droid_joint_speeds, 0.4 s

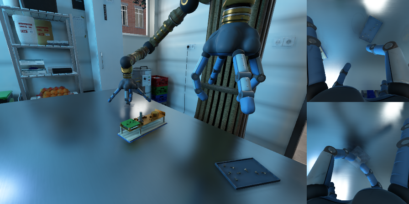R joints 80 54 -116 105 49 -79 -13, 507 -354 17, -3 2 -100, 64 77 0, 28, tips 0 -24 163, 146 0 158, 0 23 162, -145 0 158. L joints 69 74 -102 119 70 -87 6, 559 327 239, 0 0 -100, -70 71 0, 77, tips 0 48 178, 145 0 159, 0 -49 179, -146 0 158. Torso joints 470. Base. Camera 945 519 345, -57 -76 -32, -80 60 1

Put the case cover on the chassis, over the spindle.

[-0.01, -0.03, -0.02, -0.06, -0.02, 0.04, -0.02, 0.86, 0.000, 0.000, 0.000, 0.000, 0.000, 0.000, 0.000, 0.000, 0.000, 0.000, 0.000, 0.000, 0.00, 0.00, 0.00, 0.00, 0.00, 0.00, 0.00, 0.60, 0.000, 0.000, 0.000, 0.000, 0.000, 0.000, 0.000, 0.000, 0.000, 0.000, 0.000, 0.000, 0.000, 0.000, 0.000, 0.000]
